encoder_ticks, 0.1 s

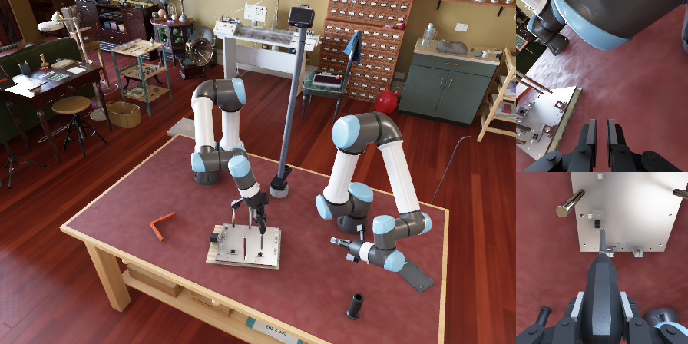R joints 34 15 92 112 71 -75, 446 96 241, -11 32 -94, -94 -34 -1, 32. L joints -44 6 127 69 73 -33, 324 394 124, -41 -79 -44, -53 61 -59, 10. Camera 1371 488 1252, -72 -33 -61, -42 91 2
2433,2224,3090,3325,2853,1195,32,1553,2115,3489,2837,2880,1677,10

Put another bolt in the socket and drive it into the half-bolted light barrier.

2433,2225,3090,3327,2853,1196,22,1496,2075,3510,2872,2912,1584,10
